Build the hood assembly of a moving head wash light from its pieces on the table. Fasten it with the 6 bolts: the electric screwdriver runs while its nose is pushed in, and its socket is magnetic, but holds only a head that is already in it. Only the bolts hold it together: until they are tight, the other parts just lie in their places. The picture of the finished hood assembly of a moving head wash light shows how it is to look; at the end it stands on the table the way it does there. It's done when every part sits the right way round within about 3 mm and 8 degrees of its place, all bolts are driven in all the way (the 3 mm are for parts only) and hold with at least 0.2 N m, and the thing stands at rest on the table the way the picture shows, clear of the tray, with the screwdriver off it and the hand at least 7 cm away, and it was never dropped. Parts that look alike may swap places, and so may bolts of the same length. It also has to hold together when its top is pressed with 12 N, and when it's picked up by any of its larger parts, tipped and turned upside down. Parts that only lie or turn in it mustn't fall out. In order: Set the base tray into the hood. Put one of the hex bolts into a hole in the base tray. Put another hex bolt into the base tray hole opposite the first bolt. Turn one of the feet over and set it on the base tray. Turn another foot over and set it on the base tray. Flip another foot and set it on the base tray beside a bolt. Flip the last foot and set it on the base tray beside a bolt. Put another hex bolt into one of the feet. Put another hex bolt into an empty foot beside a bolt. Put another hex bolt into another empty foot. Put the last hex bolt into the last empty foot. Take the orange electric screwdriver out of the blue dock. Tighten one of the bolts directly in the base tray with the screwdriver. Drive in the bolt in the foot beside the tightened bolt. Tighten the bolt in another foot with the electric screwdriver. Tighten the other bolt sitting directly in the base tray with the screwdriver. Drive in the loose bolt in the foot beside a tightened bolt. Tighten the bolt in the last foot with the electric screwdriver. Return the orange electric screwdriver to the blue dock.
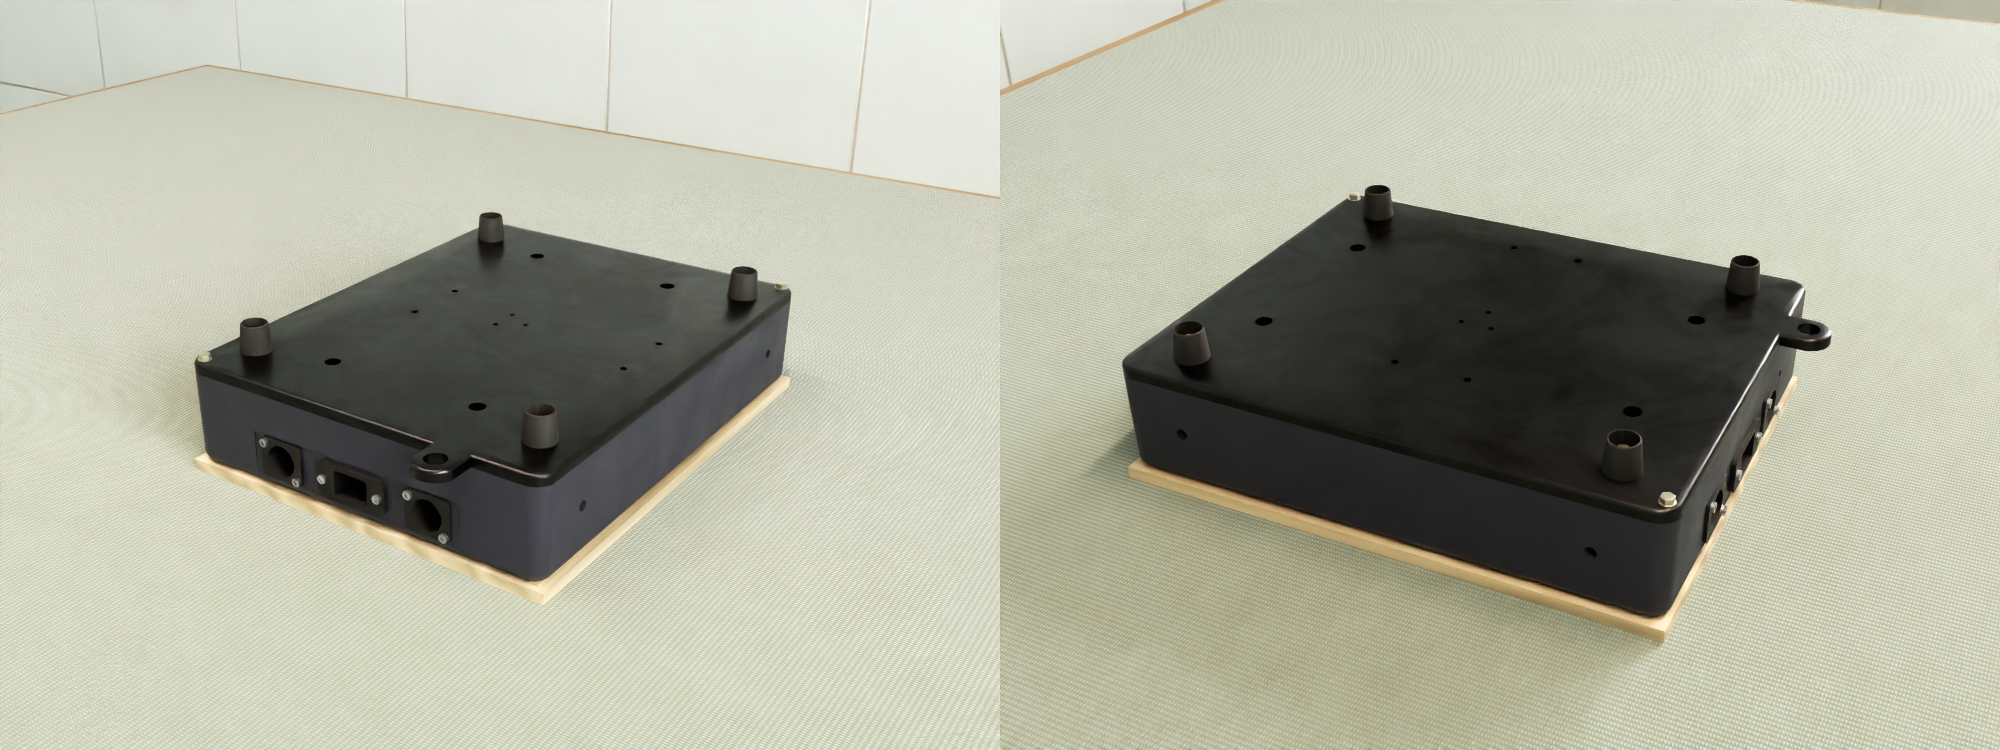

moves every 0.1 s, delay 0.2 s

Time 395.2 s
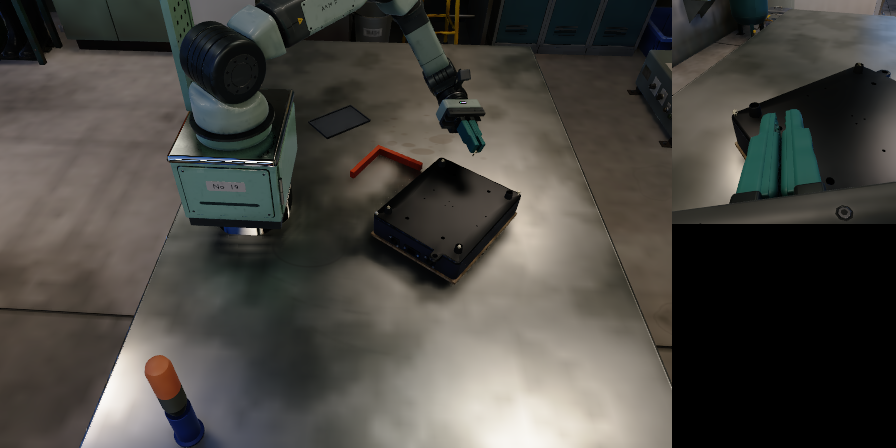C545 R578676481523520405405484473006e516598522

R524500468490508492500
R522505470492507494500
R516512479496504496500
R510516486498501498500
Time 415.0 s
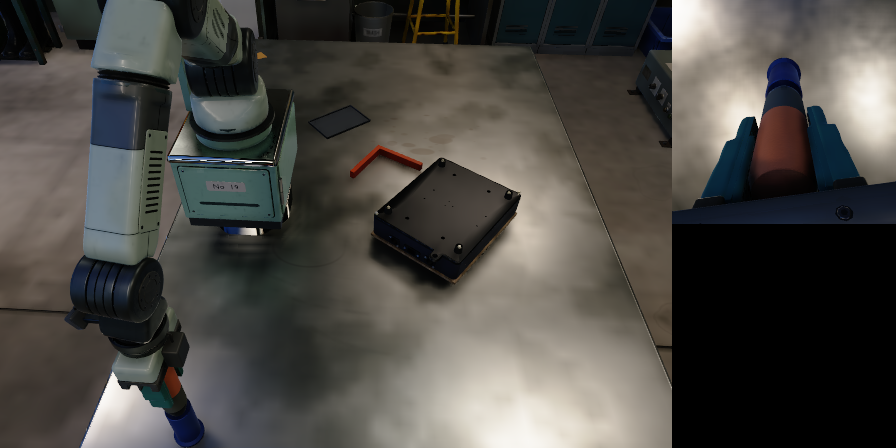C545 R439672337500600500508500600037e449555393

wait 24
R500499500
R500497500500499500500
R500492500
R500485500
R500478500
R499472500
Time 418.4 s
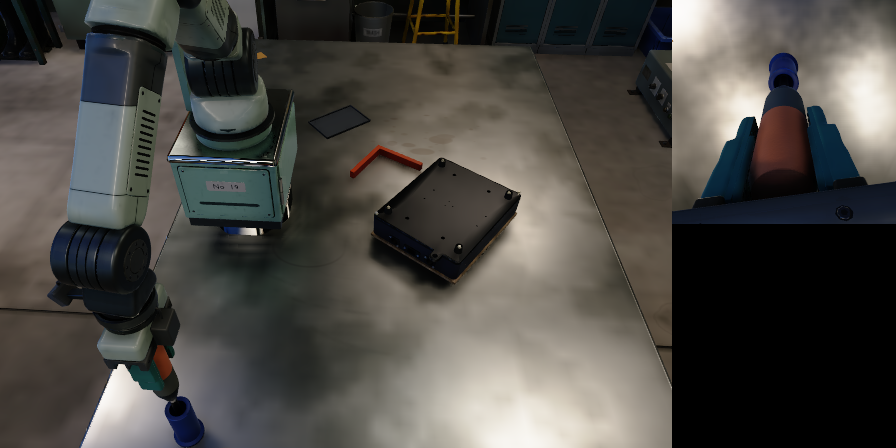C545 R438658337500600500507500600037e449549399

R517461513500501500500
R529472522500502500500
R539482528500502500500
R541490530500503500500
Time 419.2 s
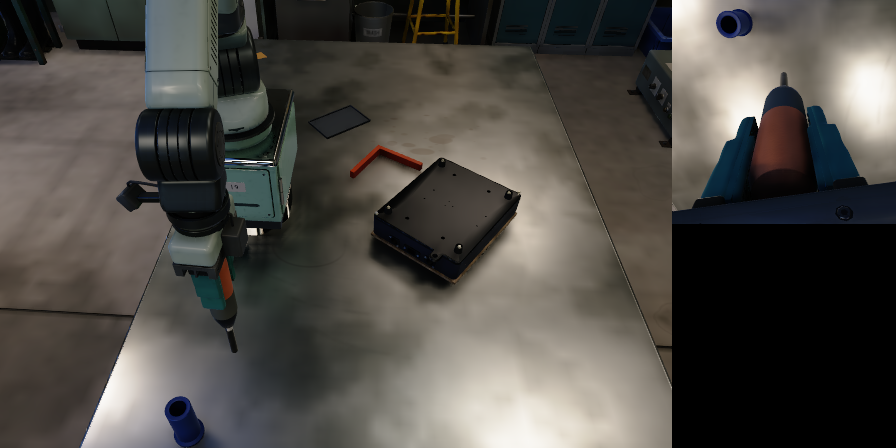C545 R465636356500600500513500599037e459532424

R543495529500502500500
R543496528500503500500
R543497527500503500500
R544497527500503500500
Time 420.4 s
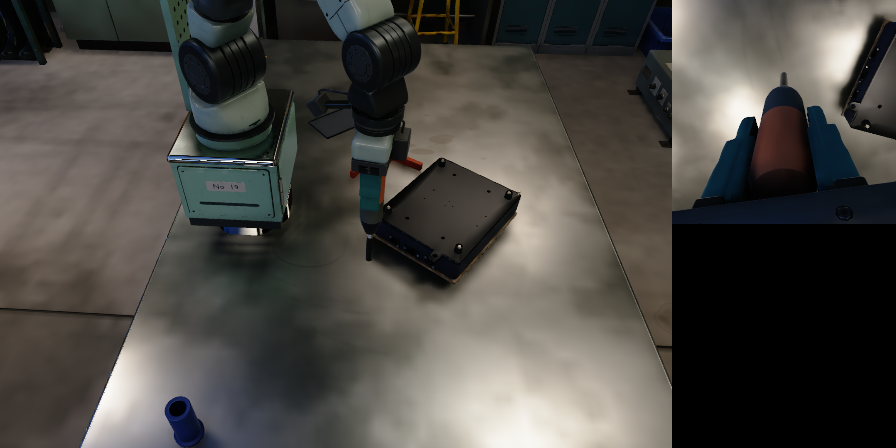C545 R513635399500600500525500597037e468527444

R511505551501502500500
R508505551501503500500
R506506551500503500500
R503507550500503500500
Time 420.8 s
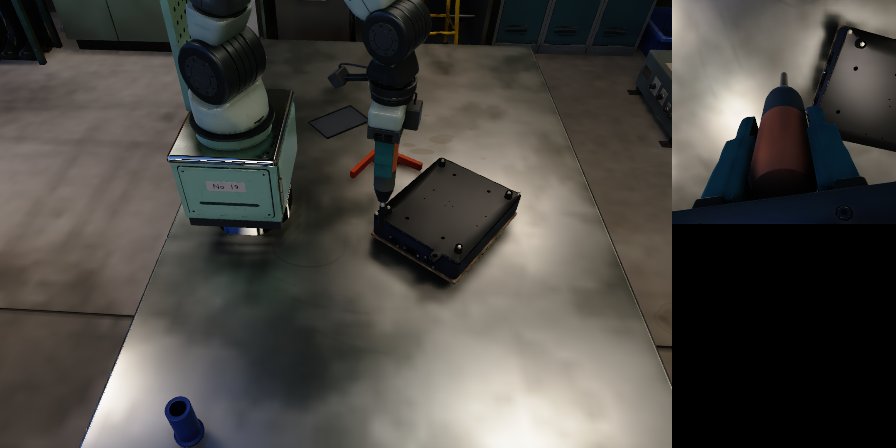C545 R519638423500600500529500596037e466525453

R500507544
R500508537501501500500
R500510526
R499512516
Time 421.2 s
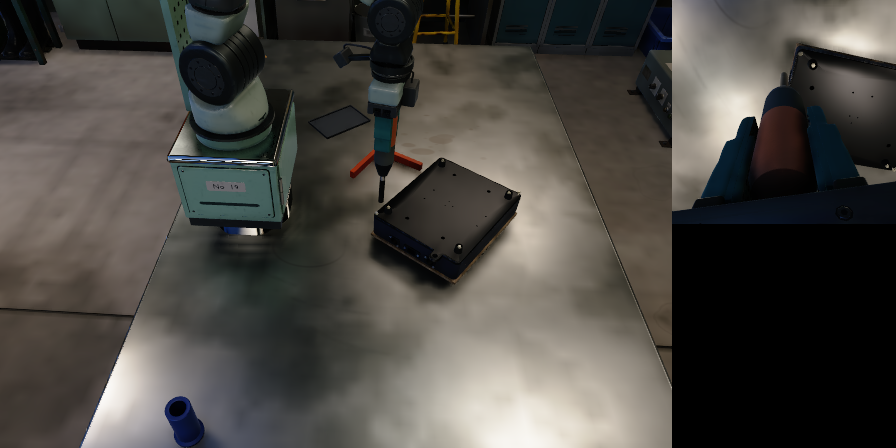C545 R520642443500600500532500595037e465524458

R498510507
hold
hold
hold
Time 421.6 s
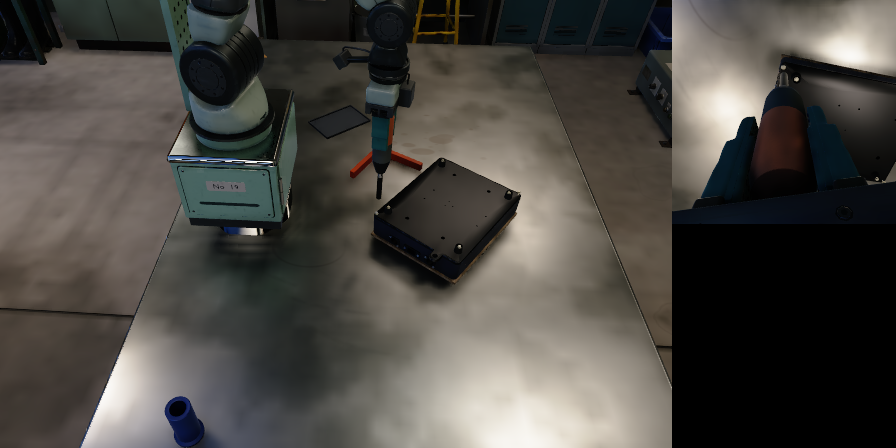C545 R520646448500600500532500595037e468525458

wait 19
R500501500
R500504499
R499508499
R499511500
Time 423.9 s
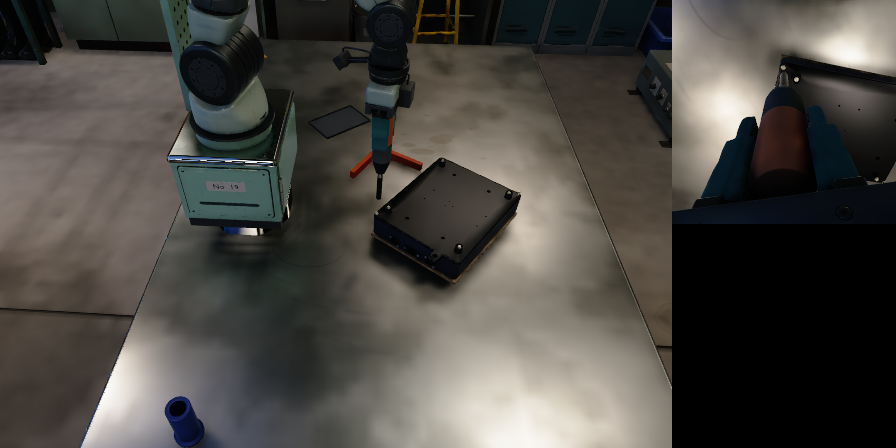C545 R520646447500600500532500595037e469525458

R500511500500500501500
R500511500
R500509500
R500508500
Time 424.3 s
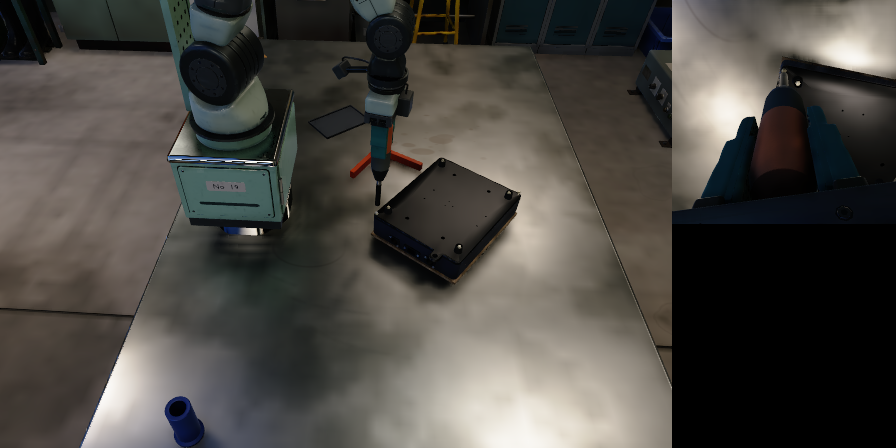C545 R519651447499600500532500595037e473526456

R500505500
hold
hold
hold
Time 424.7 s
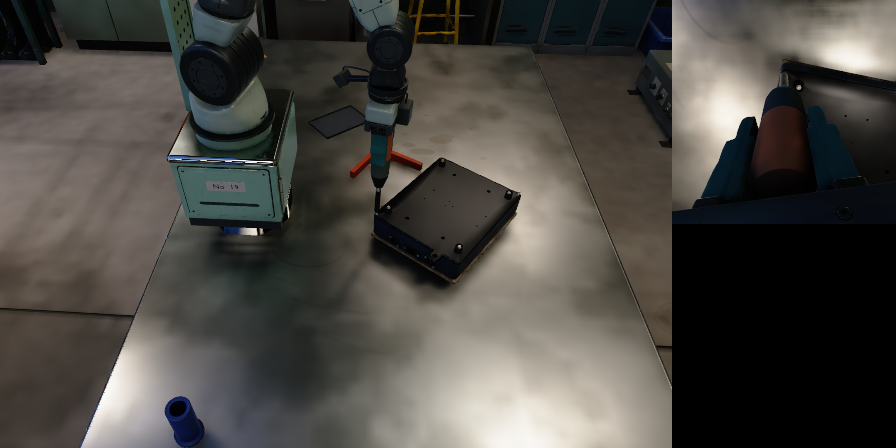C545 R519655447499600500532500595037e476527455

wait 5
R500501500
R500502500
R500501500
R500501500
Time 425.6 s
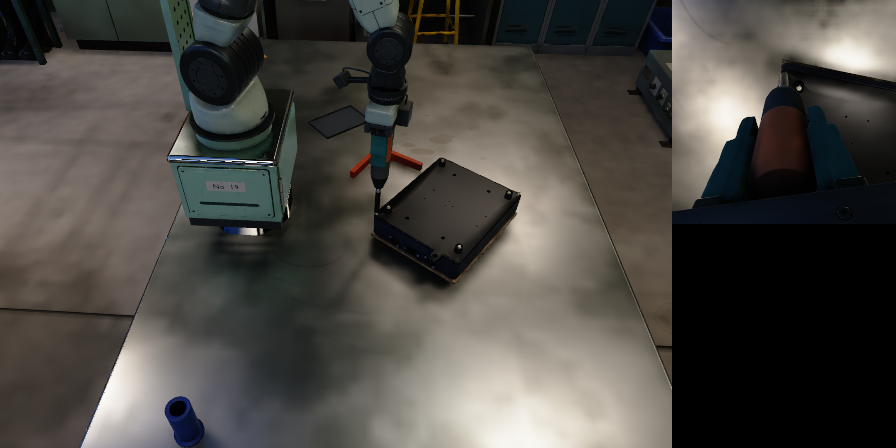C545 R519656447499600500532500595037e477528455

hold
R500501500
hold
R500502500
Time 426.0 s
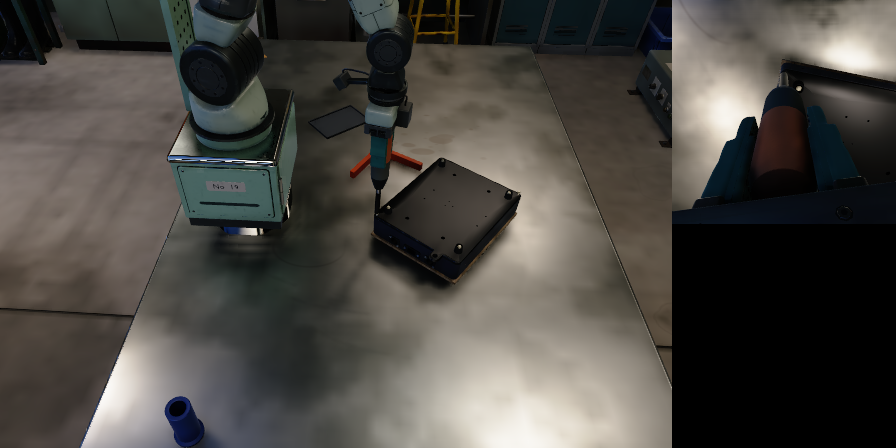C545 R519656447499600500532500595037e477528455

hold
R500502500
R500503500
hold
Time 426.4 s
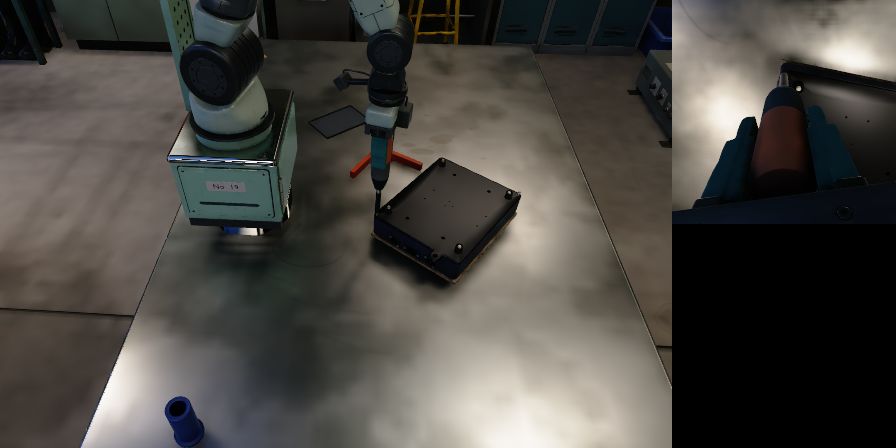C545 R520656447499600500532500595037e478528455

hold
hold
hold
hold
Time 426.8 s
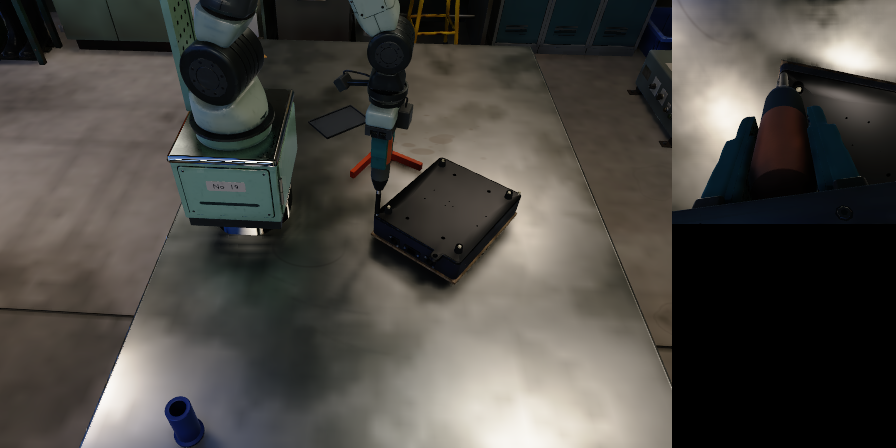C545 R520657447499600501532500595037e478528455

R499500500
R499499500
hold
hold
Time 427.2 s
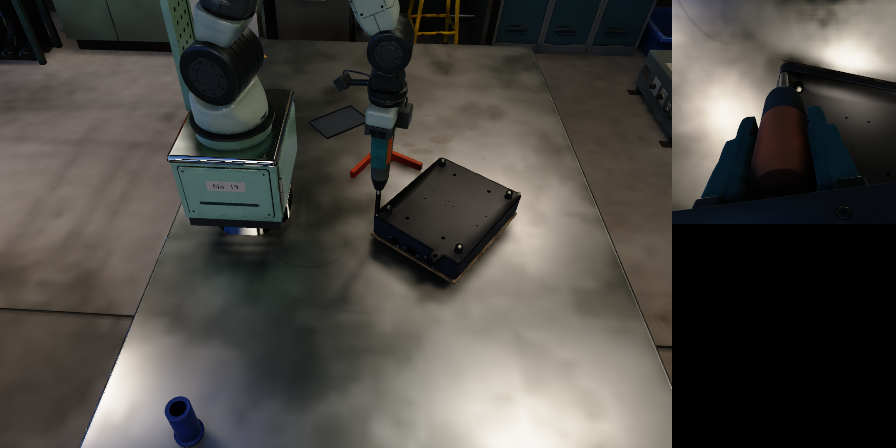C545 R519656447499600500532500595037e478528455

hold
hold
Re502500506
hold
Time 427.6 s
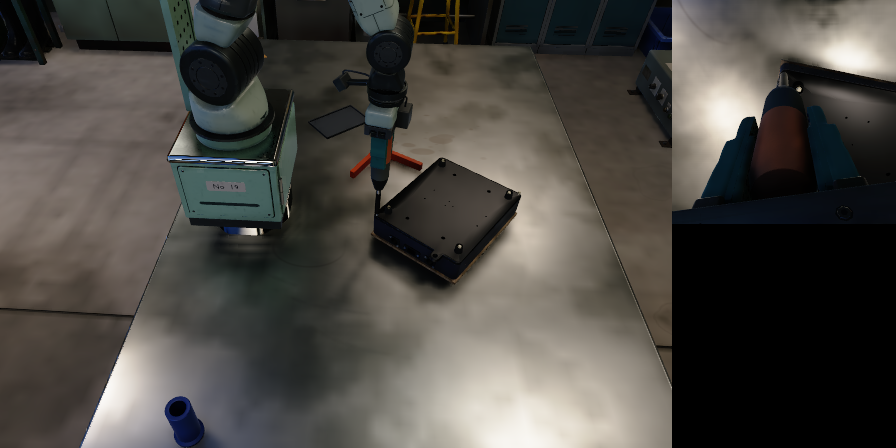C545 R519656447499600500532500595037e478528455

hold
hold
R500501500
R500502500
R500503500
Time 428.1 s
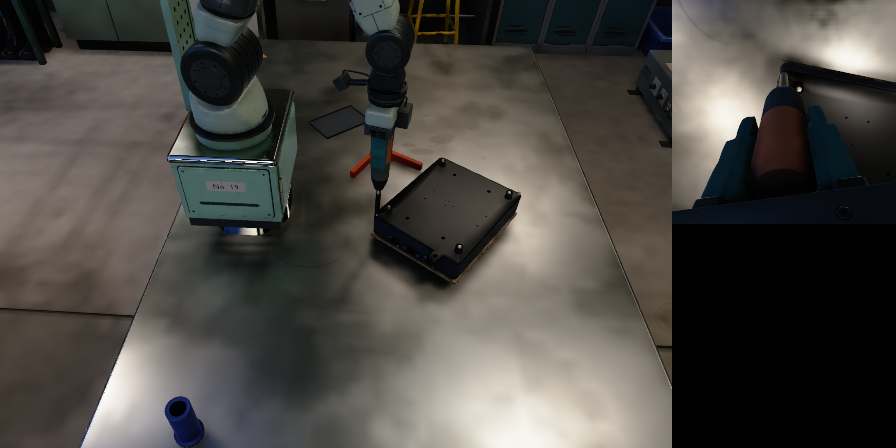C545 R519656447499600500532500595037e478528456

R500503500
R500503500
R499503500
R499503500
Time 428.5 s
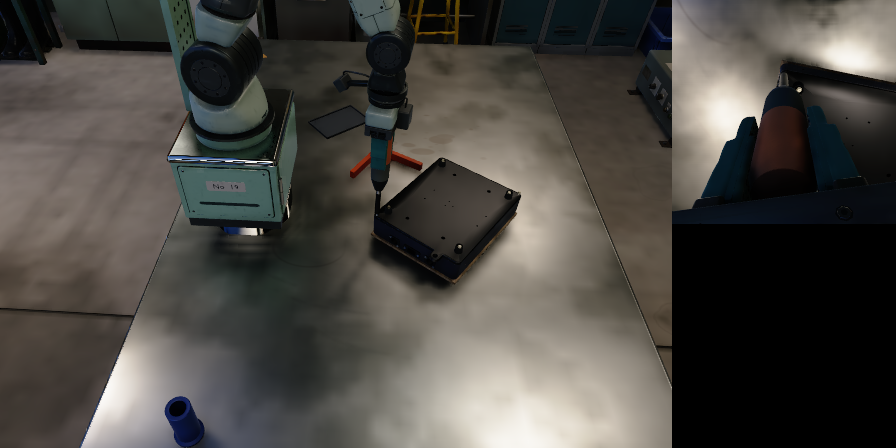C545 R520657447499600500532500595037e479528456

hold
hold
R500503500
hold
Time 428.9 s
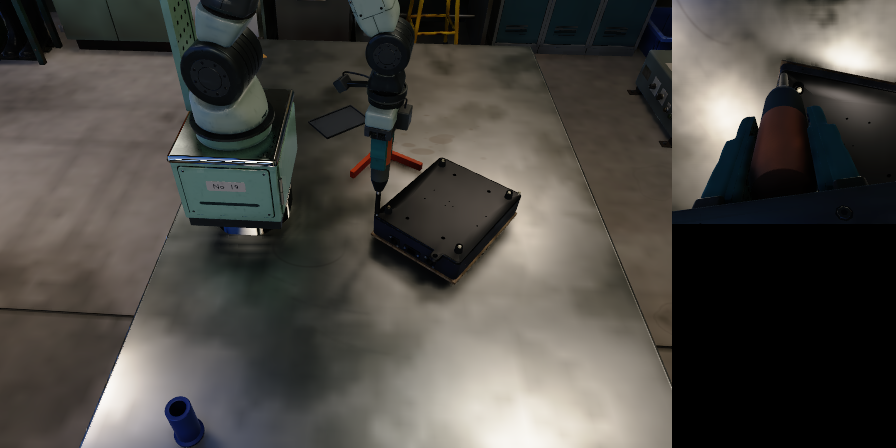C545 R519657447499600500532500595037e479528456

hold
hold
hold
hold
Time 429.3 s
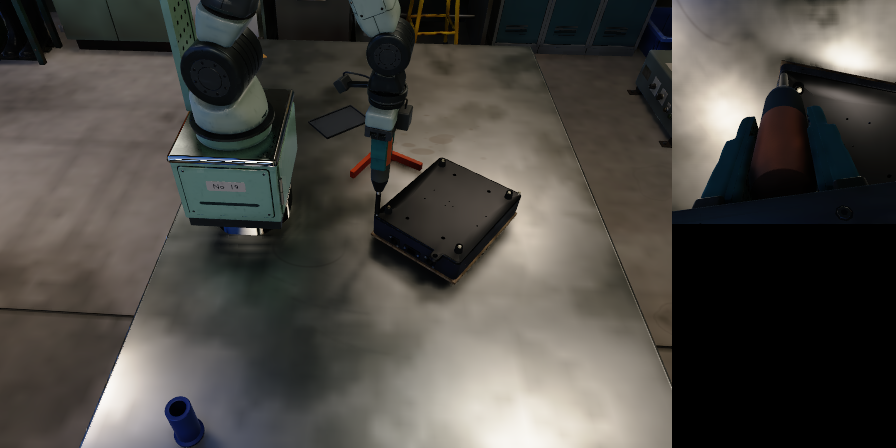C545 R520657447499600500532500595037e479528456

hold
R499503500
hold
hold
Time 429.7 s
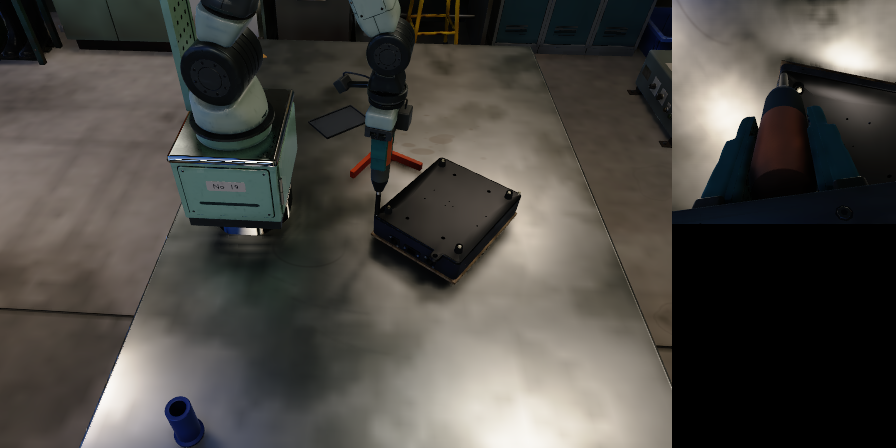C545 R520657447499600500532500595037e480528456

hold
R500503500
hold
hold
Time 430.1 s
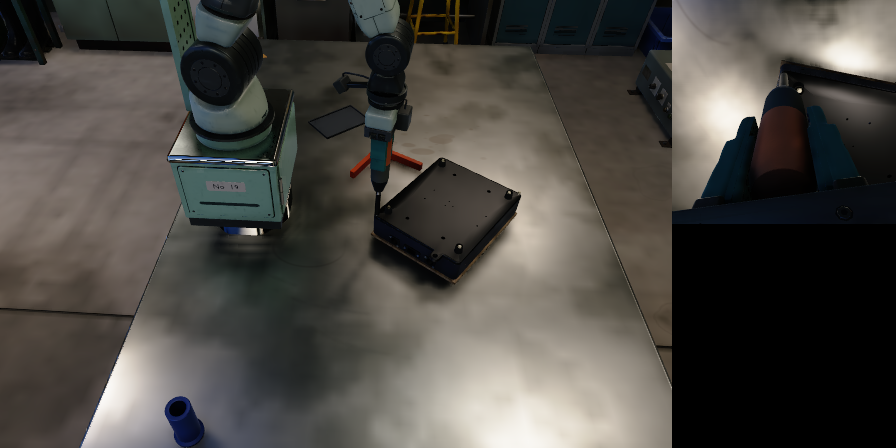C545 R519658447499600500532500595037e480529456

hold
hold
hold
hold
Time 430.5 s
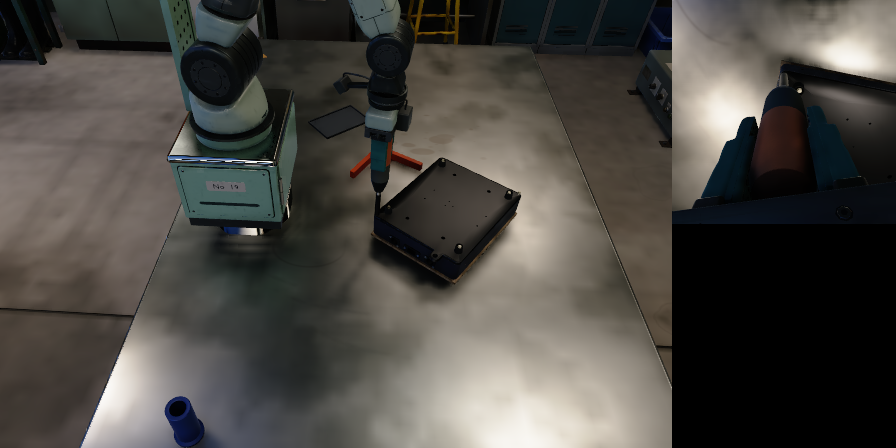C545 R520658447499600500532500595037e480529456

R500503500
hold
hold
hold
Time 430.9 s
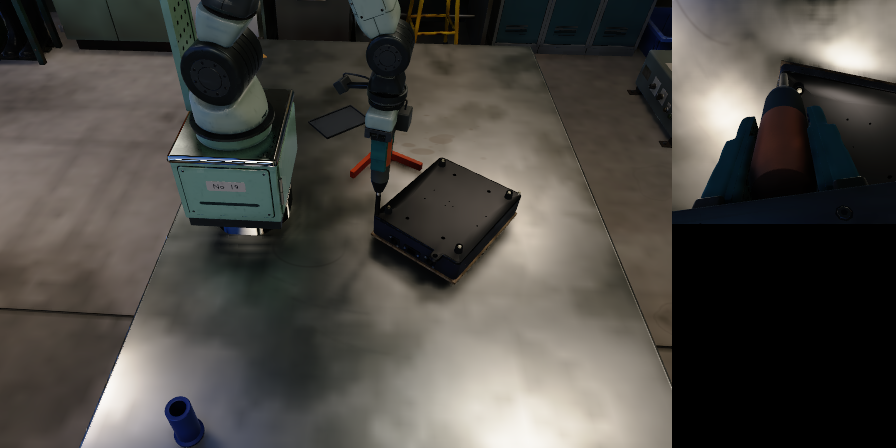C545 R520658447499600500532500595037e480529456

hold
R499503500
hold
hold
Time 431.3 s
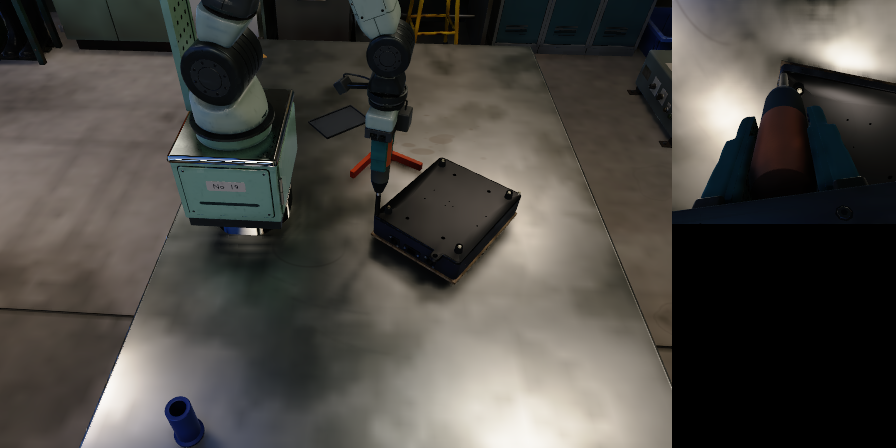C545 R520658447499600500532500595037e480529456

hold
hold
hold
R500503500
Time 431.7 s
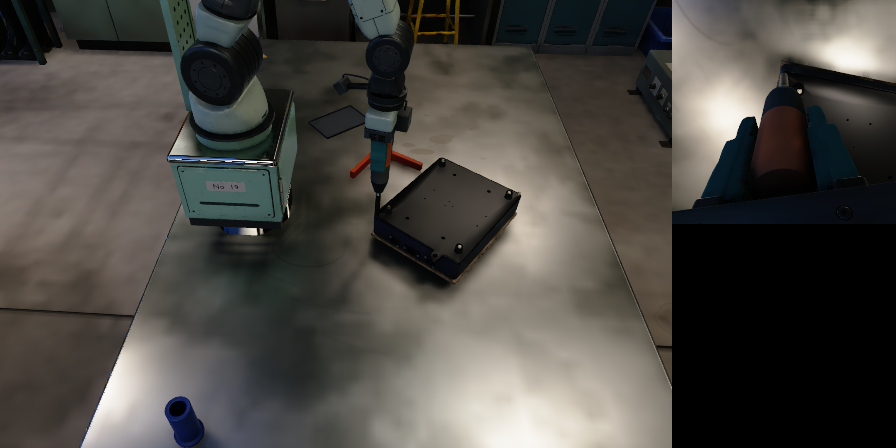C545 R519658447499600500532500595037e480529456

hold
hold
hold
hold
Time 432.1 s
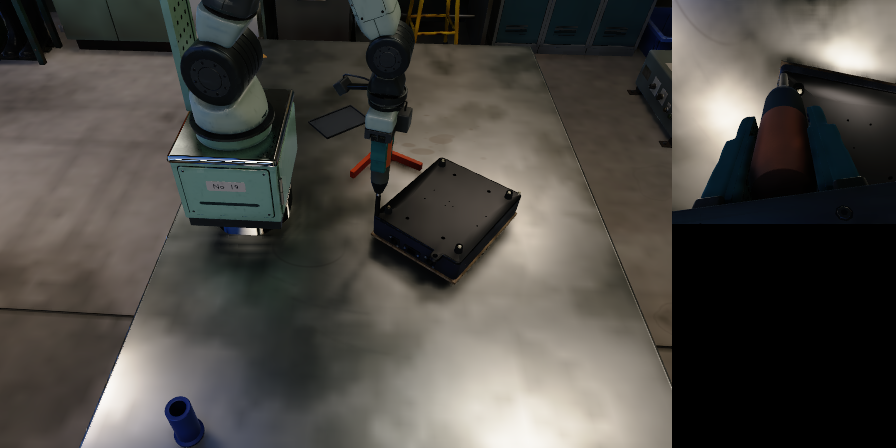C545 R520658447499600500532500595037e481529456

hold
hold
R500501500
R500500500
hold
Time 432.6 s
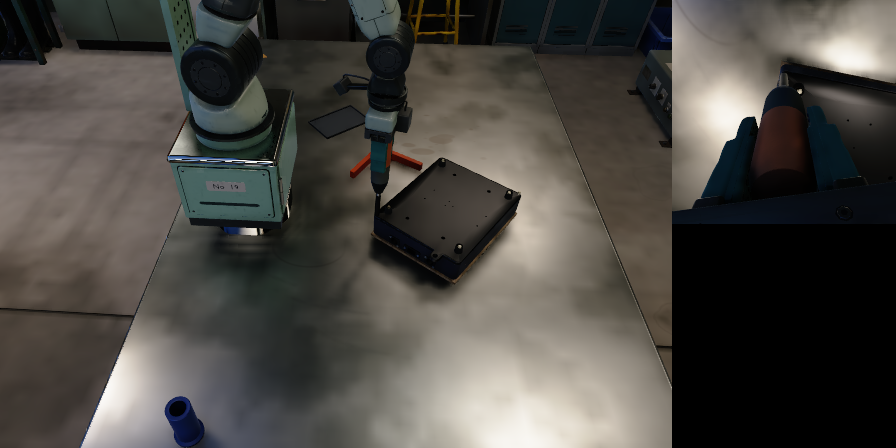C545 R520658447499600500532500595037e480529456

hold
hold
hold
hold
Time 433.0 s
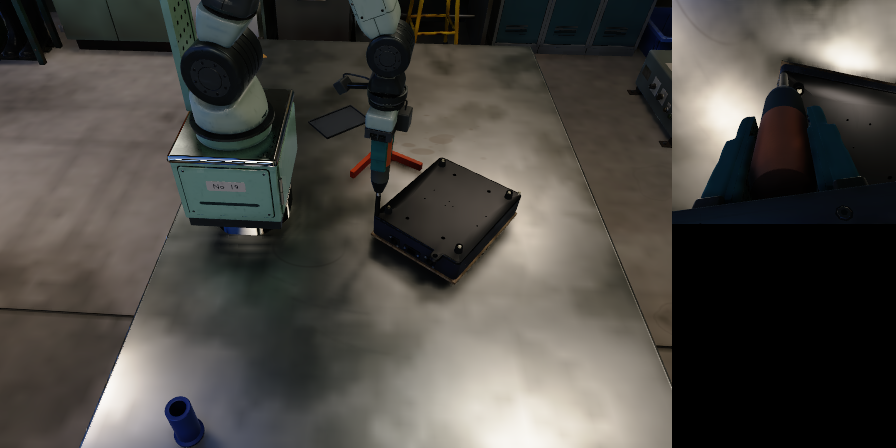C545 R520658447499600500531500595037e480529456

Re503501504
hold
hold
hold
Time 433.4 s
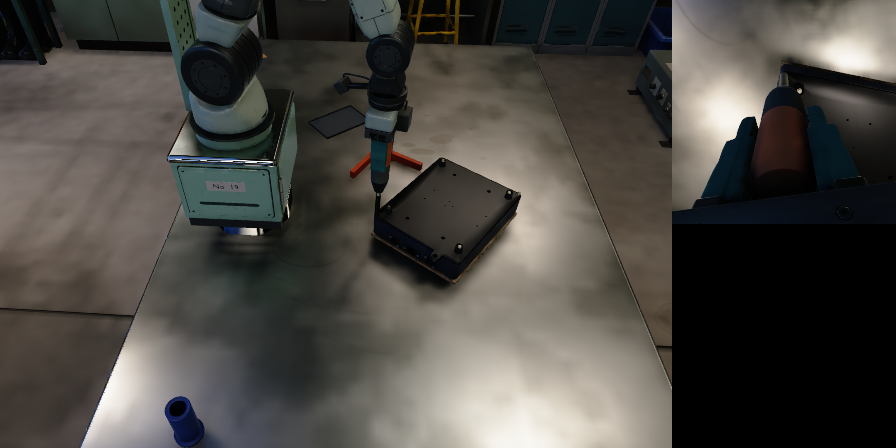C545 R520658447499600500532500595037e480529457

hold
hold
hold
hold
